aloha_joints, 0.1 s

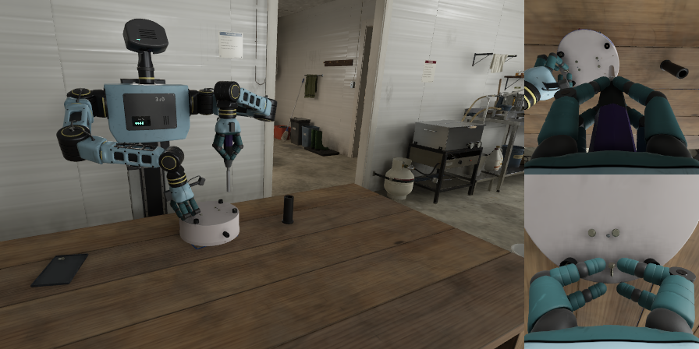R joints 69 10 -86 75 -104 76 -127, 470 50 852, -4 18 -98, 98 20 0, 12, tips 19 -14 109, 19 14 109, -19 14 109, -19 -15 109. L joints 80 54 -67 113 -90 106 149, 436 211 1050, 1 0 -100, -2 100 0, 3, tips 19 9 128, 19 -10 129, -19 -8 128, -19 9 129. Torso joints 719. Base. Camera 1443 -146 1320, -86 42 -30, 43 90 2
[1.403, 0.942, -1.171, 1.973, -1.570, 1.851, 2.597, 0.02, 0.019, 0.009, 0.128, 0.019, -0.010, 0.129, -0.019, -0.008, 0.128, -0.019, 0.009, 0.129, 1.198, 0.171, -1.508, 1.312, -1.818, 1.321, -2.210, 0.11, 0.019, -0.014, 0.109, 0.019, 0.014, 0.109, -0.019, 0.014, 0.109, -0.019, -0.015, 0.109, 0.719, 0.000, 0.000, 0.000]

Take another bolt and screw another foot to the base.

[1.404, 0.943, -1.170, 1.974, -1.569, 1.852, 2.597, 0.00, 0.018, -0.003, 0.122, 0.019, 0.012, 0.117, -0.019, 0.012, 0.117, -0.019, -0.013, 0.117, 1.194, 0.212, -1.509, 1.332, -1.813, 1.316, -2.230, 0.10, 0.019, -0.014, 0.109, 0.019, 0.013, 0.109, -0.019, 0.014, 0.109, -0.019, -0.015, 0.109, 0.719, 0.000, 0.000, 0.000]
